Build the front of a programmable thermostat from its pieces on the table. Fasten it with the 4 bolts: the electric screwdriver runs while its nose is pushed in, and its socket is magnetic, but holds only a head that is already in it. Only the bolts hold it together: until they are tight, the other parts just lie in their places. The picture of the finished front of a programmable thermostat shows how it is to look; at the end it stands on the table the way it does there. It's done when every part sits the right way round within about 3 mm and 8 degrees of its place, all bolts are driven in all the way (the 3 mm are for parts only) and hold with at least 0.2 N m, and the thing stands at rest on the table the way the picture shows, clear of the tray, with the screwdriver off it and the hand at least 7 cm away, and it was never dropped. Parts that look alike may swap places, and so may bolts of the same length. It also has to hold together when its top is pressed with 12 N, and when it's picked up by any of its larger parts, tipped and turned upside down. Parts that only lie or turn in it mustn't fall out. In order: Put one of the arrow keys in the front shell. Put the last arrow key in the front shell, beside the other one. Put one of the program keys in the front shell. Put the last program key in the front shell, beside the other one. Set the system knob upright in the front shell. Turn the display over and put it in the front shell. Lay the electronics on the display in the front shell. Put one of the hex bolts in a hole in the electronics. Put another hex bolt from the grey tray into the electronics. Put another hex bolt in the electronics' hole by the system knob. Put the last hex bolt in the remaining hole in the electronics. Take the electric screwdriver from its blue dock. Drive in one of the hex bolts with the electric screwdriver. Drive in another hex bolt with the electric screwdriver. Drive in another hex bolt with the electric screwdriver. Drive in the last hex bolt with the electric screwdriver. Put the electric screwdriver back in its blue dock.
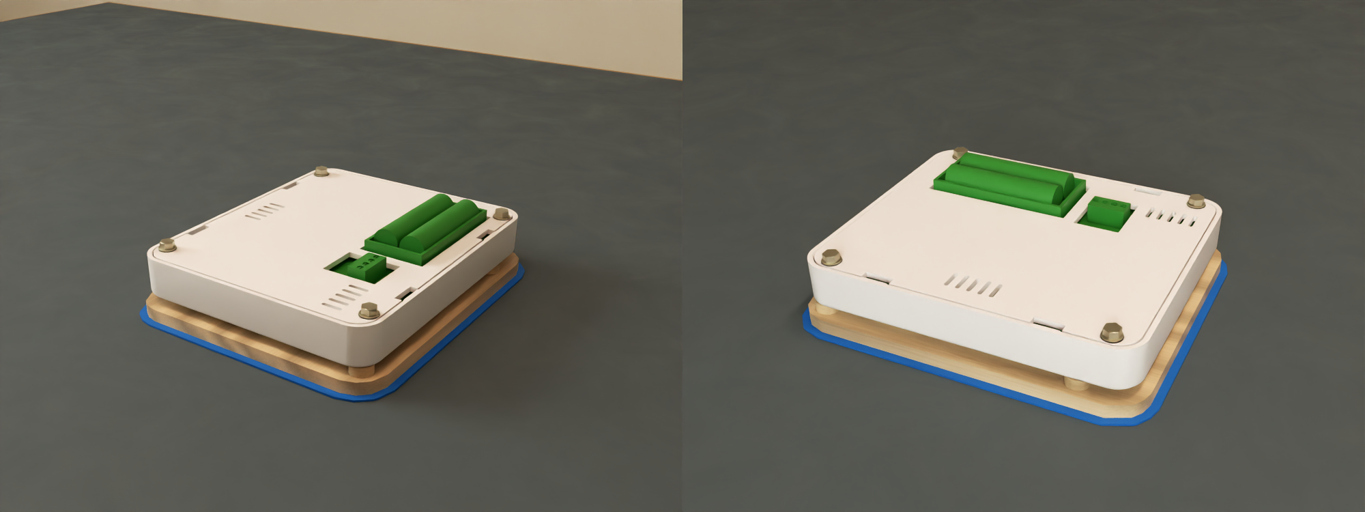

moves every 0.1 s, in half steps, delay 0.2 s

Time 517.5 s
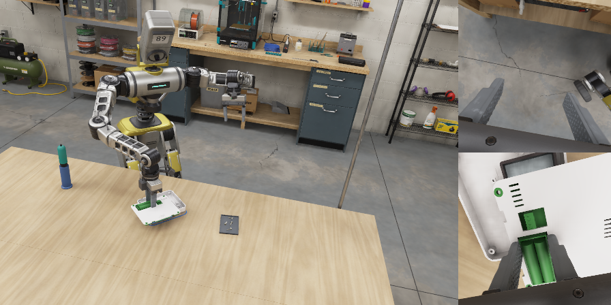C529 R445745563500600498559499420034e384682600 L526696674512598483404516522078e541669748

R508498553496500500500
R509500550494500500500
R508502542
R504506526497500499500
R503508514
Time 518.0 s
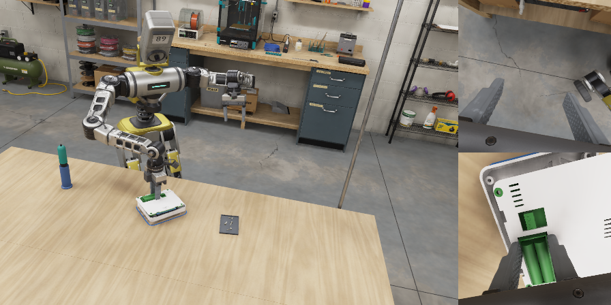C529 R447745575500600494559495420034e378683600 L526696674512598483404516522078e541669748

R502506506
R501506502
R500506500
R500508500
R502506499
